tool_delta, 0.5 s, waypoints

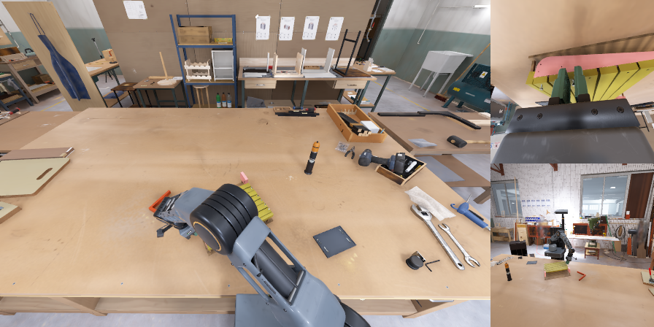R -196 673 379, 30 94 17, -49 0 87, 11. Base. Camera 1507, 0 65 76, 100 0 0

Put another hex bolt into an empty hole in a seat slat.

R459477467516509504506 B501500500
